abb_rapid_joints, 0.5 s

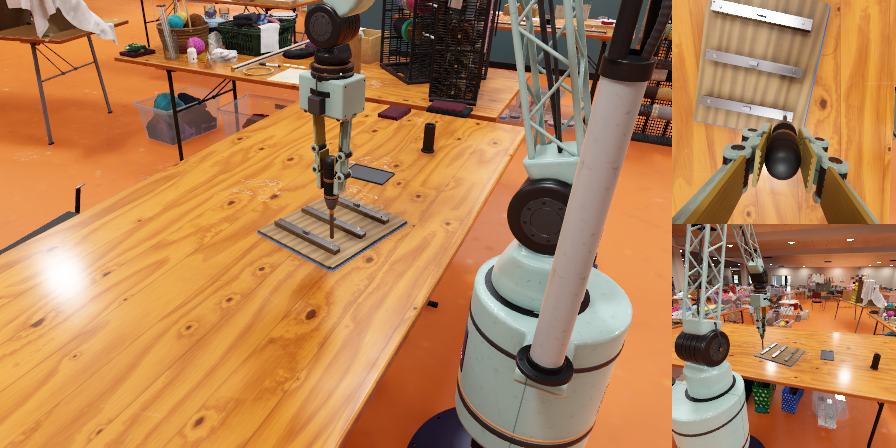R joints 5 11 134 0 35 96, 506 -40 202, 0 0 -100, -98 19 0, 35. Torso joints 5. Base. Camera -7 943 728, 39 -77 -50, -89 -46 1
MoveAbsJ [4.9,11.4,134.1,-0.2,34.6,96.5], vmax, fine, tool0;
g_MoveTo 35.1;
Set_torso [4.8];
Set_base [0.0,0.0,0.0];

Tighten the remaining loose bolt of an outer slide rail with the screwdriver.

MoveAbsJ [4.9,11.9,134.6,-0.4,33.6,96.8], vmax, fine, tool0;
g_MoveTo 0.0;
